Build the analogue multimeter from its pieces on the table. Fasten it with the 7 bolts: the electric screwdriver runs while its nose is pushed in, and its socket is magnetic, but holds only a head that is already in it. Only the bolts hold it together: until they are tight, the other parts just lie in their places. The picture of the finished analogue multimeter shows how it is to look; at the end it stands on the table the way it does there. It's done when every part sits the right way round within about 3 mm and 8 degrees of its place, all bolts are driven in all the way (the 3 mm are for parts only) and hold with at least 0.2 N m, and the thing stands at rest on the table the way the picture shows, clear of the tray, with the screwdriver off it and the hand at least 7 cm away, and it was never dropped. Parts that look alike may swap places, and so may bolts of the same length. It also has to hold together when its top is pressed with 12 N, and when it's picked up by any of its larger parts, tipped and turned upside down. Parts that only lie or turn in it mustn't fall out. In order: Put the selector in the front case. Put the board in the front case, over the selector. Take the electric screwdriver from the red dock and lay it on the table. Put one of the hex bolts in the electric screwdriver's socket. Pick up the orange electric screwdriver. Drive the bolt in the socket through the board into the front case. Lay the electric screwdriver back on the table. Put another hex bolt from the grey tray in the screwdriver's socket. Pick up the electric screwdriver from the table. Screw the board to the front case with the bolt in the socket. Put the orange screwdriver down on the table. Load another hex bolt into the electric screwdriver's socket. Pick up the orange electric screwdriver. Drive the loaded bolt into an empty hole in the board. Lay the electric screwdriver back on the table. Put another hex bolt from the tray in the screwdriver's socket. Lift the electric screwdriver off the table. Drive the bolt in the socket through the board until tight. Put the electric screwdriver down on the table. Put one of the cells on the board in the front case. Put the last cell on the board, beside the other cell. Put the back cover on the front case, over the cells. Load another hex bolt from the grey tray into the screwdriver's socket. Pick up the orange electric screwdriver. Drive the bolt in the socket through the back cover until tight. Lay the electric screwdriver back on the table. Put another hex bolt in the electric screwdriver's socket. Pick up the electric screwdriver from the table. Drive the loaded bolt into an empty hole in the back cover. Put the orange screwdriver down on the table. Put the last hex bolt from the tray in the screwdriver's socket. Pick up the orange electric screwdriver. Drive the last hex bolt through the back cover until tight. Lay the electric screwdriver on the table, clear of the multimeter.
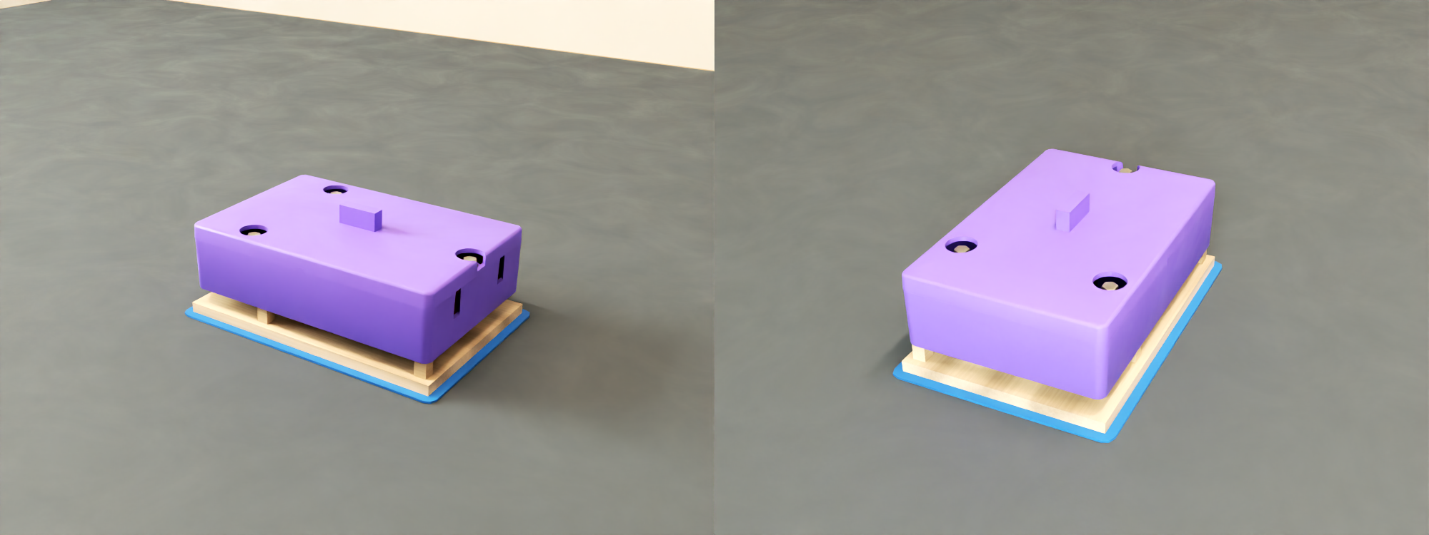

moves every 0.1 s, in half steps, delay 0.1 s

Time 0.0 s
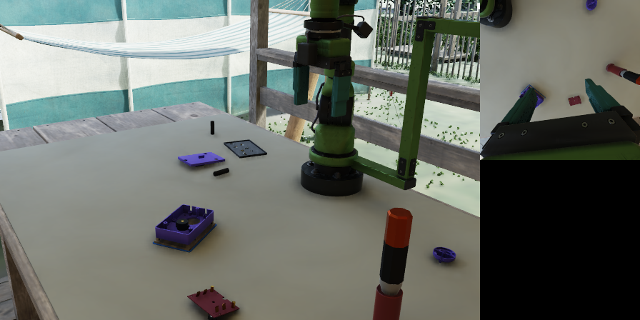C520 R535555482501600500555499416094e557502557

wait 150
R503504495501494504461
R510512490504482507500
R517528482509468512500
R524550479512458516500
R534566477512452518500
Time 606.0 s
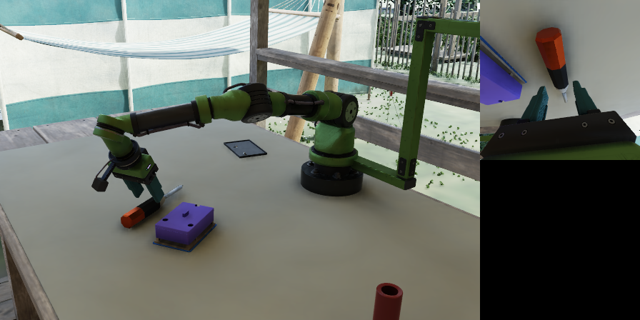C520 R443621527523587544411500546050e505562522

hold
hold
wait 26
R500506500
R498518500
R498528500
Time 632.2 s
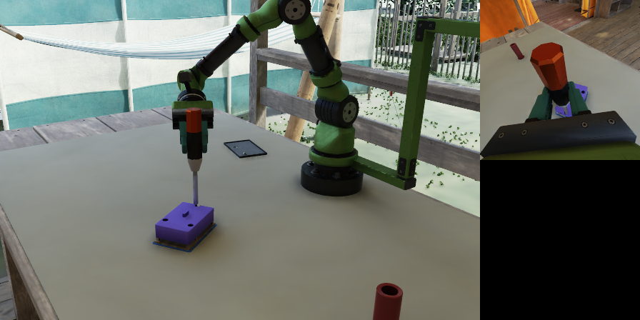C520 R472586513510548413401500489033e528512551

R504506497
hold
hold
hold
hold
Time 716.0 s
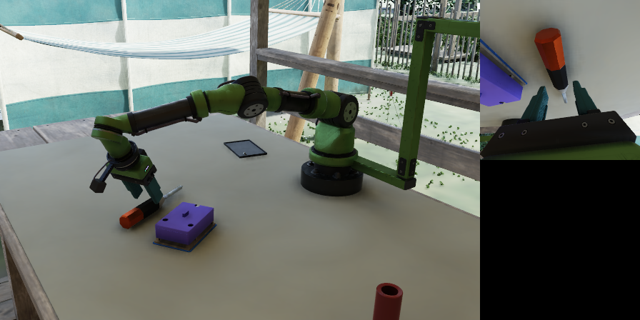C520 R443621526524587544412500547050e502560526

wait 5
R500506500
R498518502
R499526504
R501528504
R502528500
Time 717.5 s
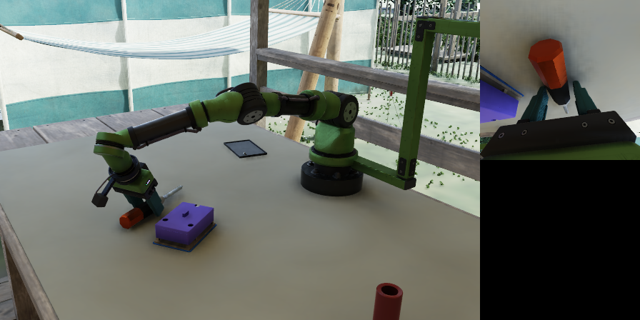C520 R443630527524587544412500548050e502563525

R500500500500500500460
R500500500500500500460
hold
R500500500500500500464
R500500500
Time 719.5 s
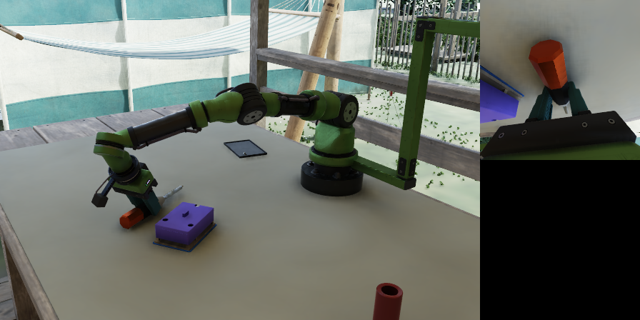C520 R443630527524587544412500547033e502564525

hold
hold
hold
hold
hold
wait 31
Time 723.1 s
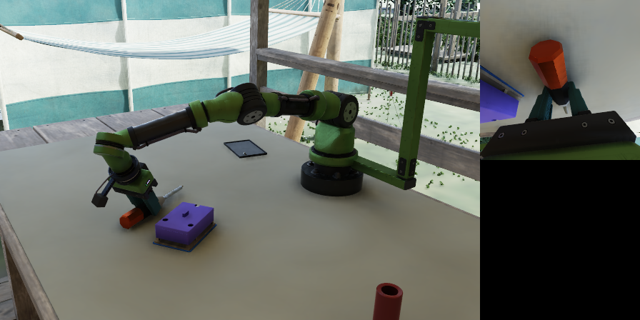C520 R443630527524587544412500548033e501564525

hold
hold
hold
hold
hold
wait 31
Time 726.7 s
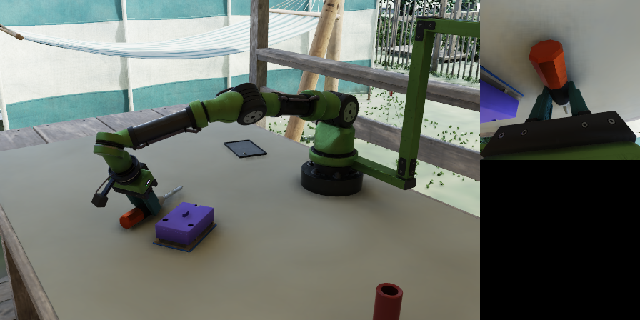C520 R443630527524587544412500548033e501564526

hold
hold
hold
hold
hold
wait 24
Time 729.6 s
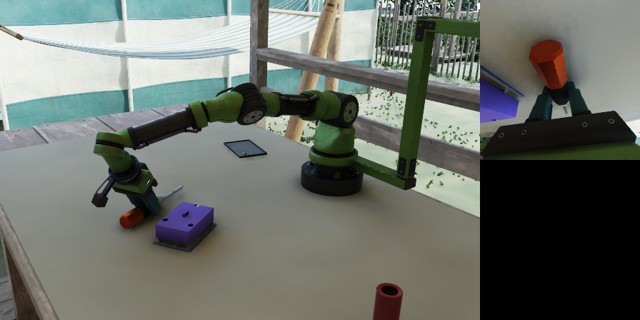C520 R443630527524587544412500548033e502564525

hold
hold
hold
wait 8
R500494500498500500500
R500472502496500501500
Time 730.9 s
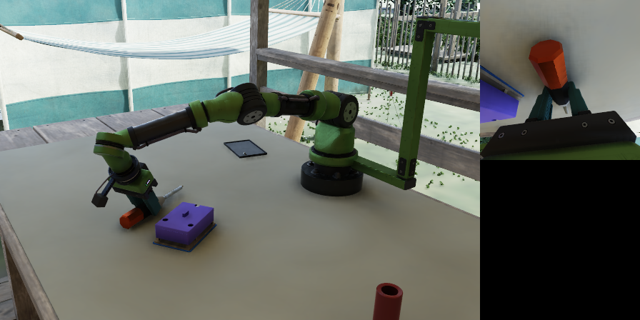C520 R443630527524587544412500548033e501564526

R500446502488500501500
R504428499473502499500
R509420496461502500500
R512412491451500500500
R517406482443496502500
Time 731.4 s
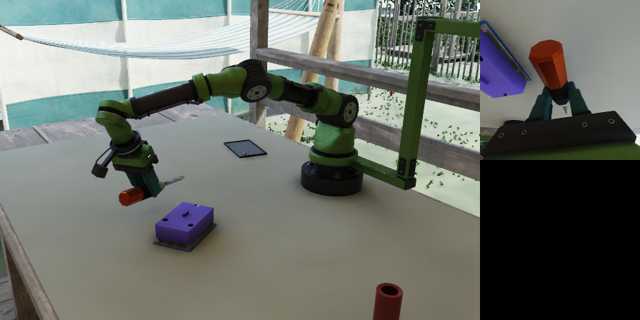C520 R444616527524593527412509547033e505548529

R521402471442490506500
R524402458442486508500
R523410444445480510500
R519422433445476512500
R520436422444472514500
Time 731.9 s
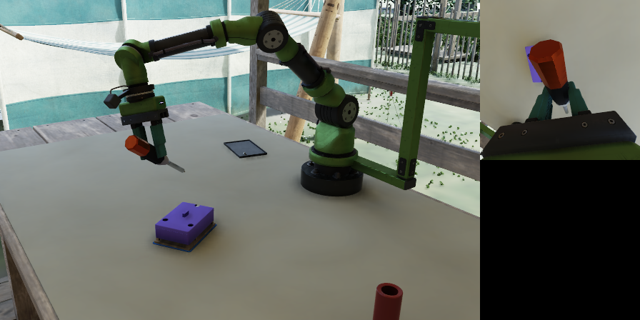C520 R450589515518595473406525524033e516522544

R524450421443472518500
R524468428443476518500
R518484439443480518500
R513498456444486518500
R509508474450492515500
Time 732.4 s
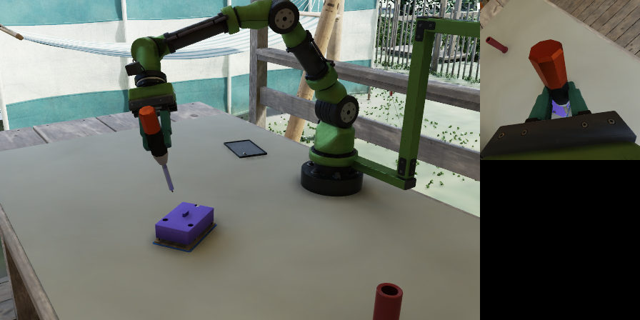C520 R455580498514574434401514494033e520517550

R504516489457496511500
R501518496469498509500
R500510500485500505500
R500502500
hold
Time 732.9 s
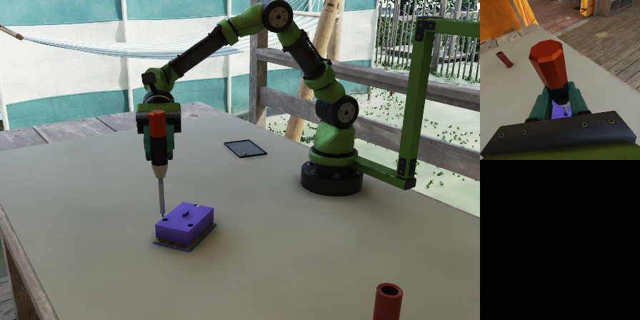C520 R456583494510550414401500488033e517517554

hold
hold
hold
hold
hold
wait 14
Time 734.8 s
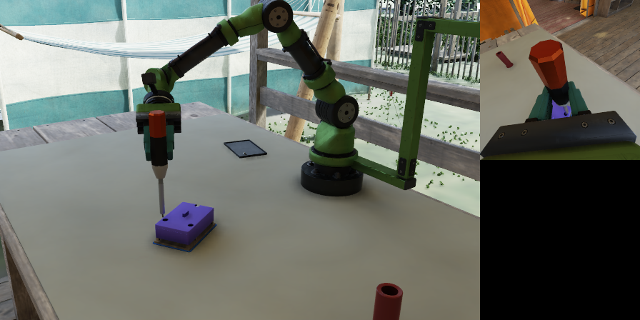C520 R456583494510550414401500488033e517517554

hold
hold
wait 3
R504500501
R506504501
R506506501
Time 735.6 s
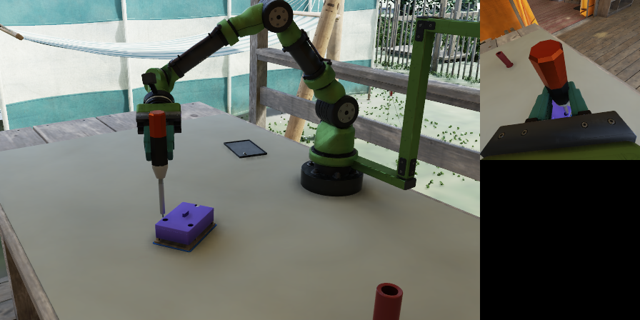C520 R456584494510550414401500488033e518517554

R504502501
R502502502
R500506502
R500510500
R500510500
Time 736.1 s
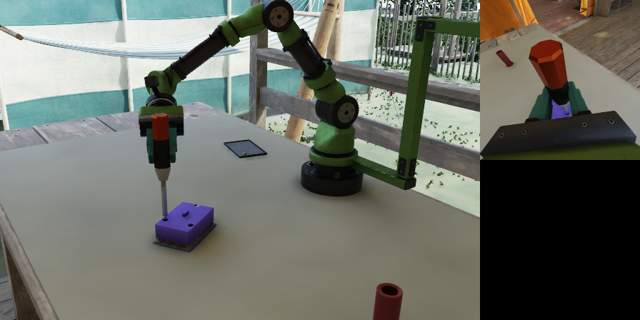C520 R457585495510550414401500488033e518517554

R502506500
hold
R500500500
hold
hold
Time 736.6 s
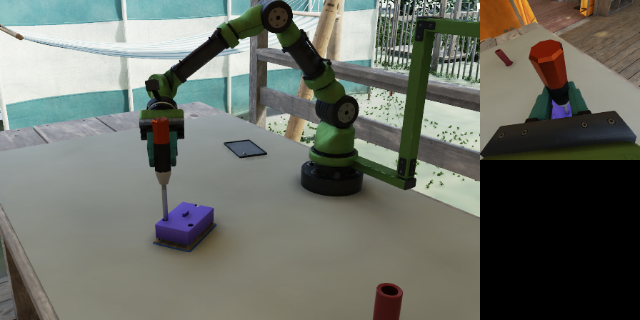C520 R457587494510550414401500488033e517517554

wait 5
R500500500
R500504500
R502508502
R503508504
hold
R500506502
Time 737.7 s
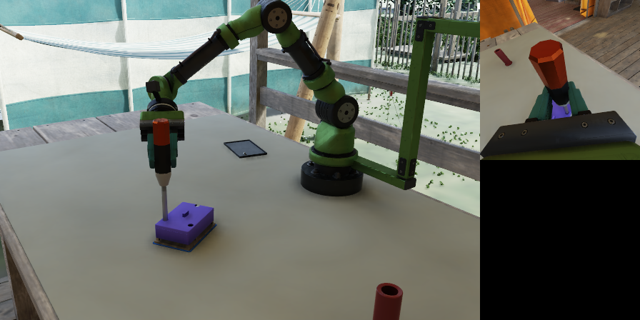C520 R457588495510549414401499488033e517518554

R498506502
R499508504
R499508504
R498506502502500500500
R498506500
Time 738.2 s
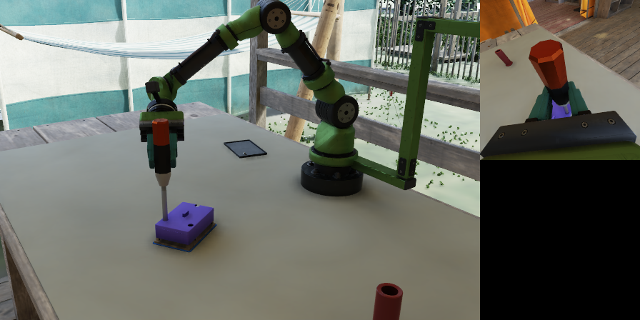C520 R457588495510549413401500488033e516518554

R500506498
hold
R502504498
R504504497
hold
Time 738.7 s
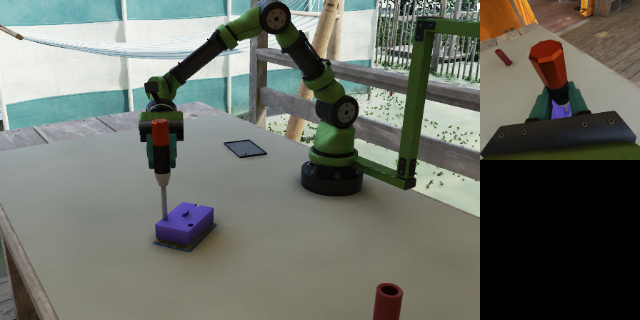C520 R457588495510550414401500488033e516518554

R504506499
R504504501
R503504504
R501504504
R498506502
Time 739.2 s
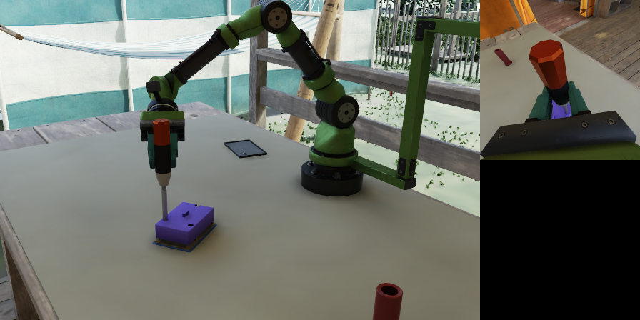C520 R457588495510549414401499488033e517518554

R496506501
R496506501
R498506500
R500506498
R499506496
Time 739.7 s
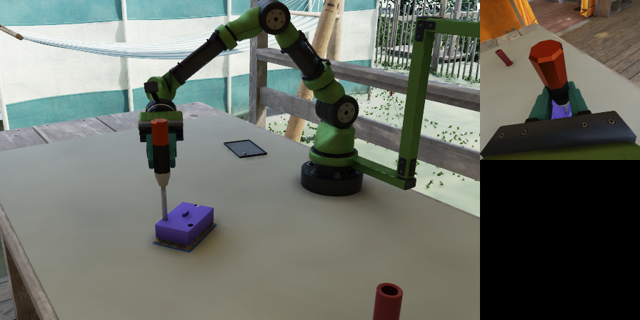C520 R457588495511549414401501488033e516518554

R500506498
R500506502
hold
R502506502
hold
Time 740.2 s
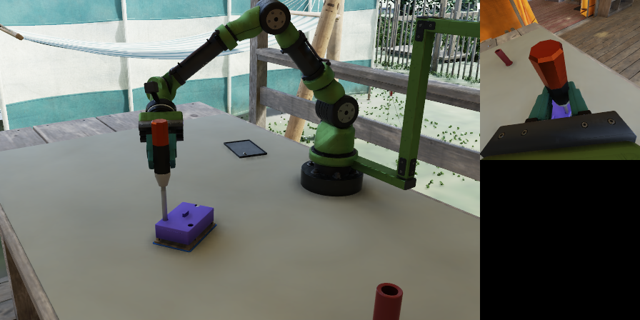C520 R457588495511549414401500488033e516518554

hold
R500508500
hold
hold
hold
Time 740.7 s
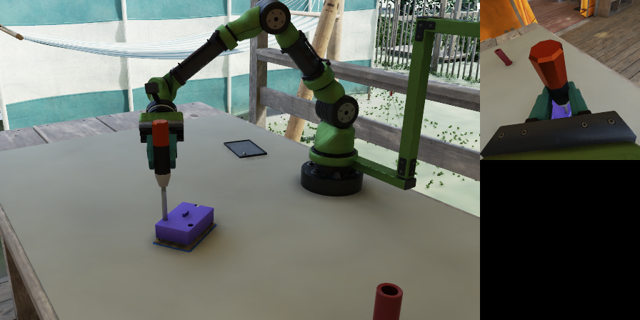C520 R457588495510549414401500488033e516518554

hold
hold
hold
hold
hold
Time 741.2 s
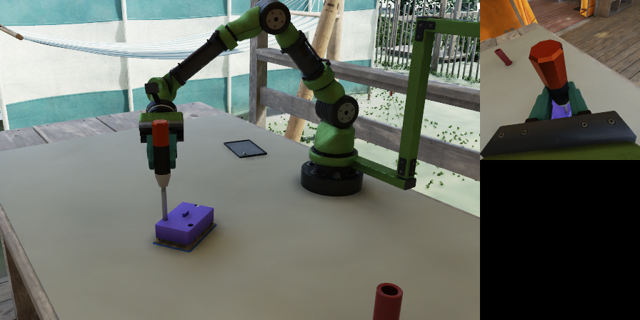C520 R457588495510549414401500488033e516518554

hold
hold
R500506500
hold
hold
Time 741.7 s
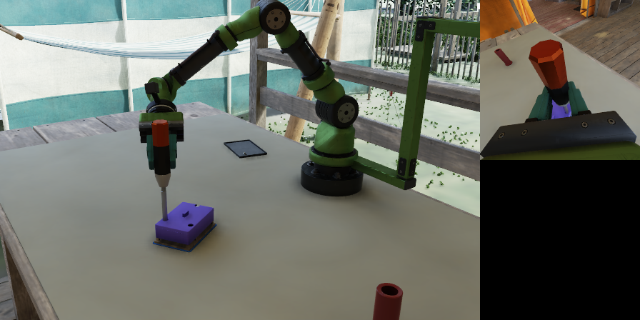C520 R457588495510549414401500488033e516518554

hold
hold
hold
hold
hold
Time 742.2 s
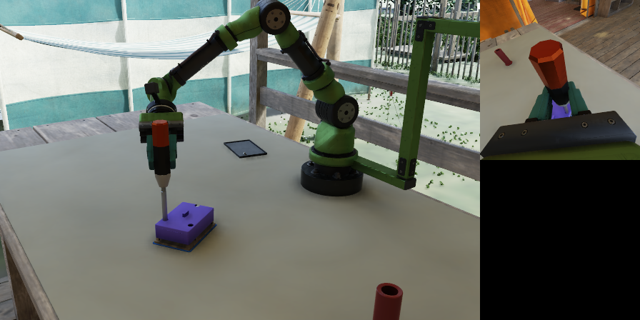C520 R457589495510549414401500488033e516518554

hold
R502506500
hold
hold
hold
hold
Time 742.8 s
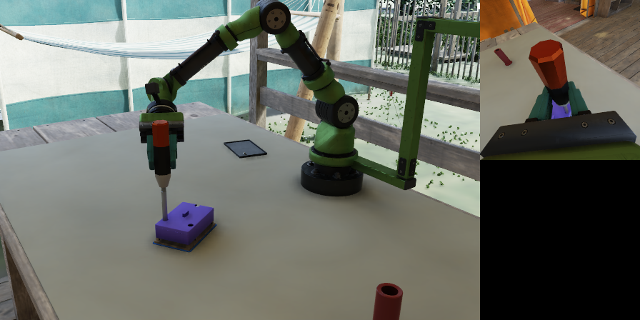C520 R457589495510549414401500488033e516518554

hold
hold
hold
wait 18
R500506500
hold
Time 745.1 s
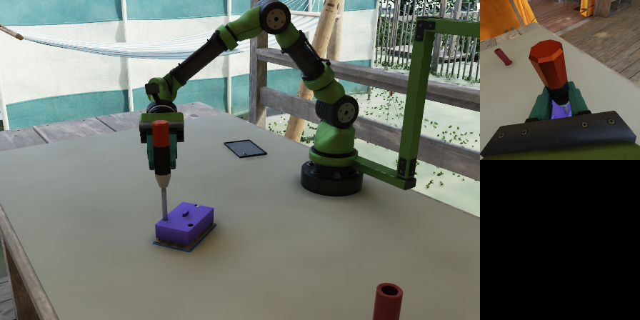C520 R457589495510549414401500488033e516518554

R498508502
R500508502
hold
hold
hold
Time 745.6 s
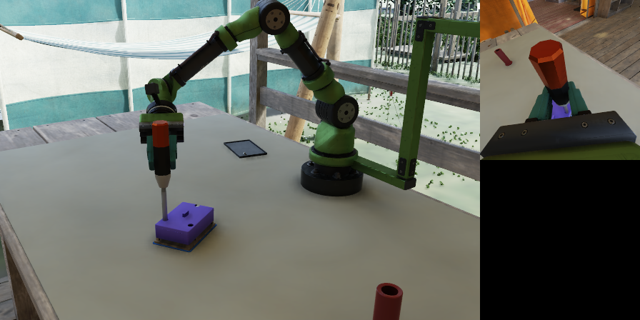C520 R457589495510549413401500488033e516518554

hold
hold
hold
hold
R502506500
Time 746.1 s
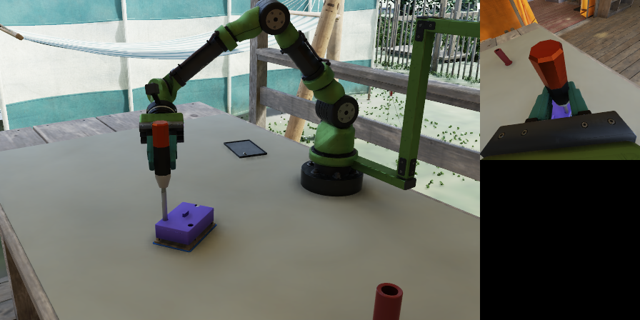C520 R457589495510549413401500488033e516518554

hold
R500506500
R500508500
hold
hold
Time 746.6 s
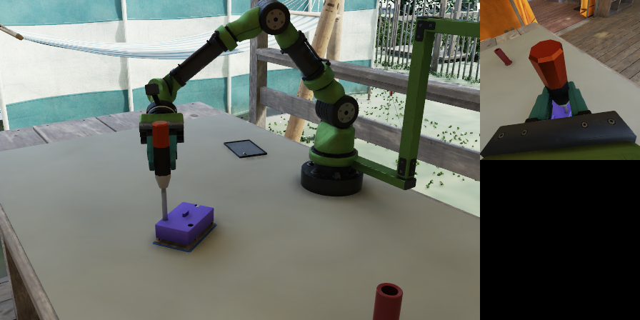C520 R457589495510549414401500488033e516518554

hold
R500506500
hold
hold
hold
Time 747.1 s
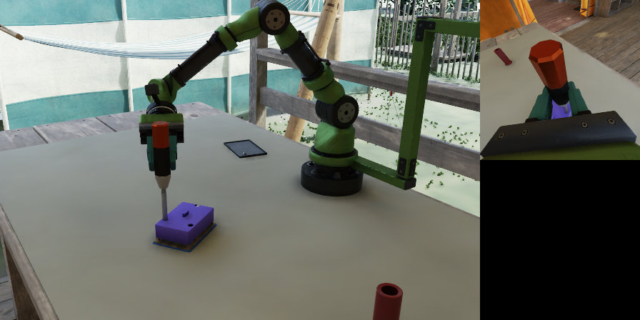C520 R457589495510549414401500488033e516518554

hold
hold
R500506500
hold
hold
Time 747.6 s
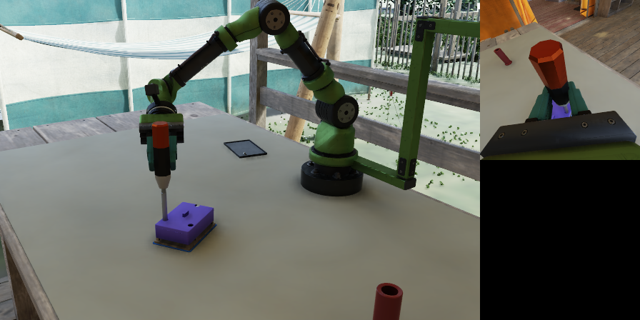C520 R457589495510549414401500488033e516519554

hold
hold
hold
hold
hold
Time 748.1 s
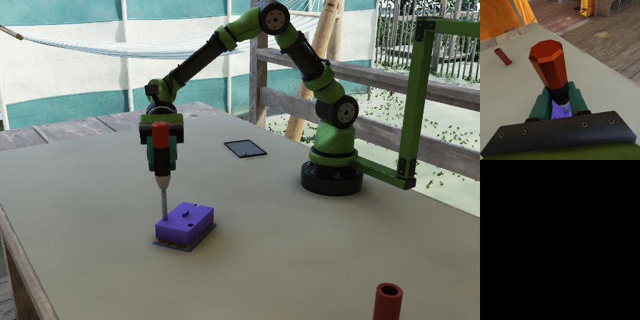C520 R457589495510549414401500488033e516519554

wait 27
R500508502
hold
hold
hold
hold
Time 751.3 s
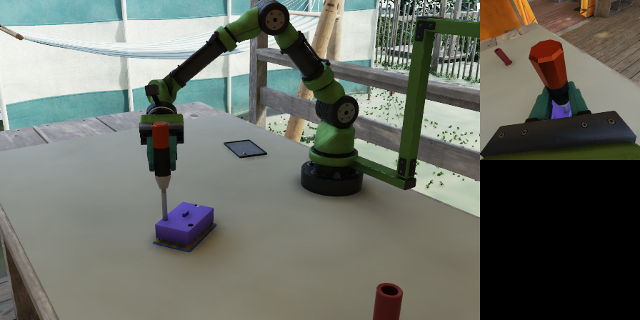C520 R457589495511549413401500488033e515519554

R498506500
hold
hold
hold
hold
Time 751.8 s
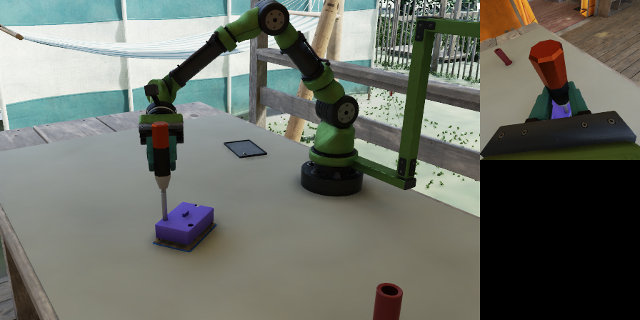C520 R457589495511549414401500488033e515519554

hold
hold
hold
hold
hold
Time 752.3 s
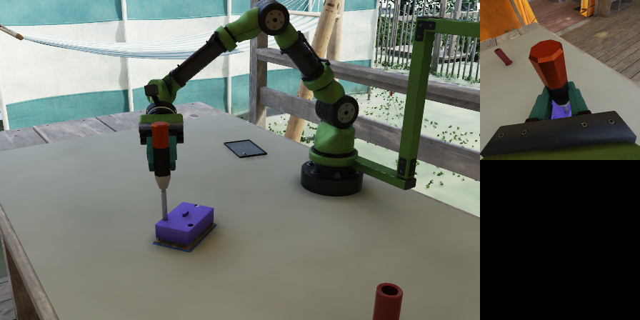C520 R457589495511549414401500488033e515519554

hold
hold
R500504500500498500500
R500500500500494500500
R500498498500494502500
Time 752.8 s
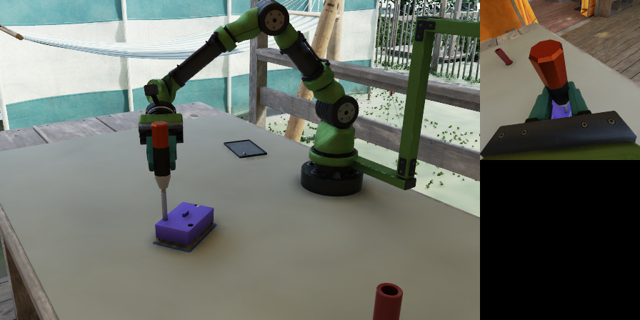C520 R457589495512549414401501487033e515519554

R500498498500494502500
R500496498
R500494500
R498492500
R498488498
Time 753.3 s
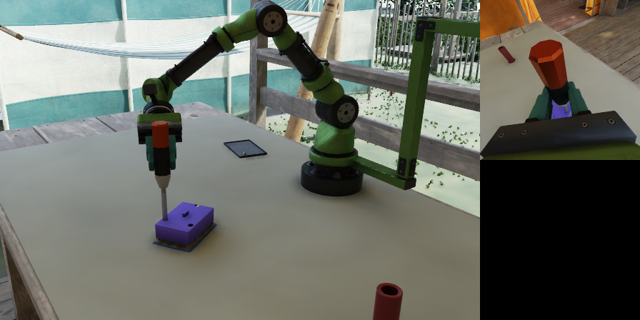C520 R457589495514550414401500483033e514520554

R498486498
R500490500
R500490500
R502490500
R500488500
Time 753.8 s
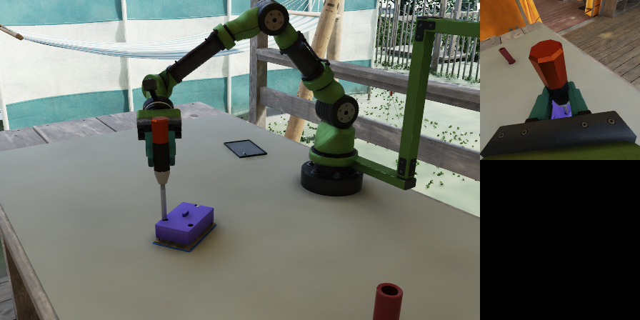C520 R457586495514549414401500484033e515519554

R496488501
R490488500
R485492499
R490496500
hold
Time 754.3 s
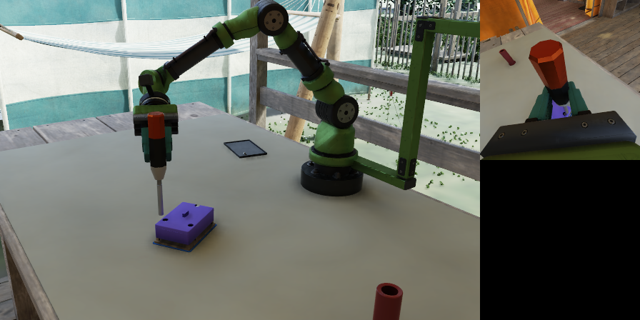C520 R455584494514550414401500483033e515519554

hold
hold
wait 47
R501494504505500497500
R504486511517500494500
R507482525531500491500
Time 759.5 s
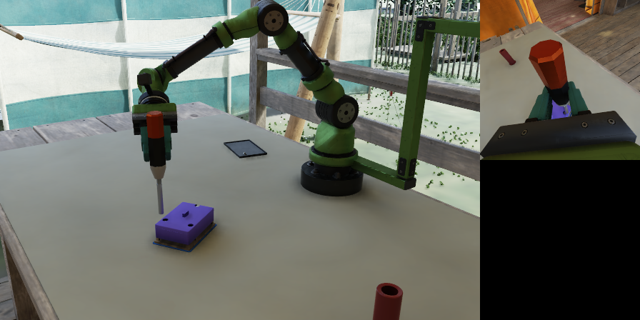C520 R455583495515552416401502483033e515519554

R508488539545502489500
R508500547553506489500
R503516554561508487500
R500528557565510488500
R494542560565514490500
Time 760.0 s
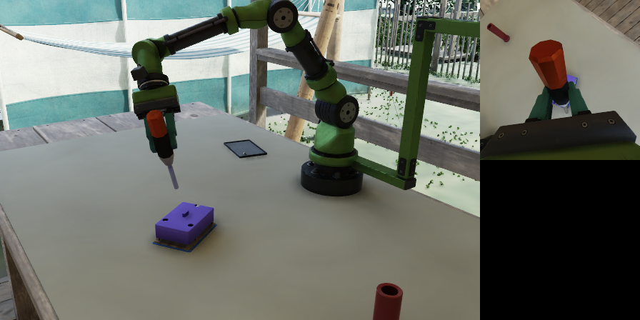C520 R457584507520583448402519493033e520517551

R488554560564518493500
R483566557564520495500
R481578553563522497500
R473586549561524499500
R468588542560524502500
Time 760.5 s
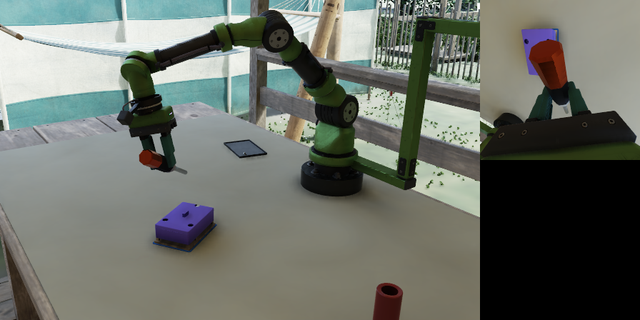C520 R453602522521598500405520524033e516525538

R466584532558522502500
R466580522549518502500
R472570512539514502500
R479556508529510502500
R488540502516504501500
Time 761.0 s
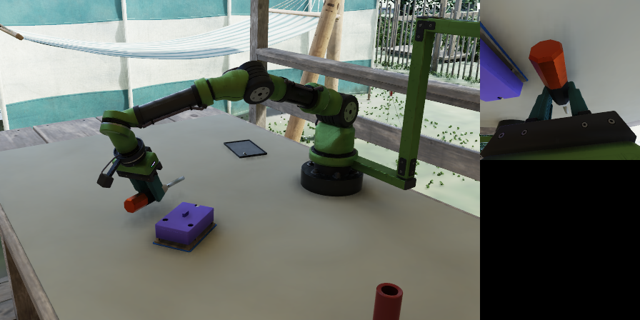C520 R445625528523588542411502546033e504556526

R494526501
R498518500500500500500
R500514502500502500515
R500506502500500500513
R500500500
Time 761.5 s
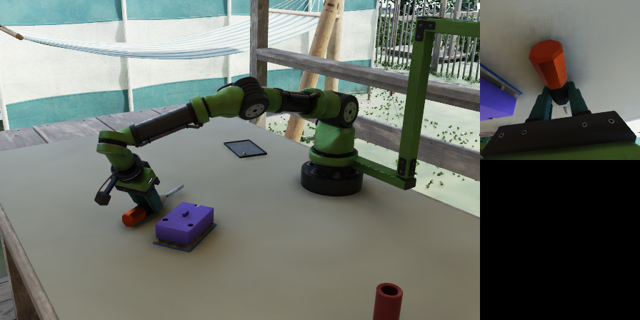C520 R444630529524587544412500547033e502560525

R500498498500500500500
hold
hold
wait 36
R500498500
R500480500
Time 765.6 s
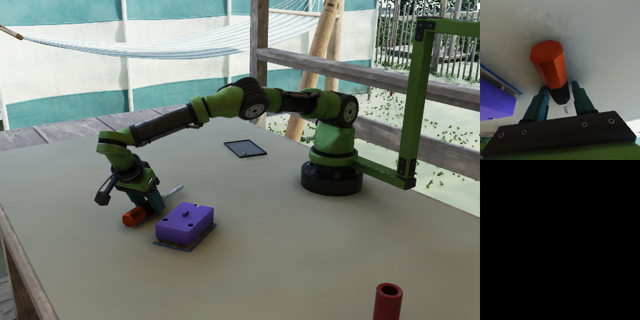C520 R444630528524587544412500547046e502560525

R498458502
R502450510500506500500
R508454519500514500460
R514466538502528500460
R518476556502542500460
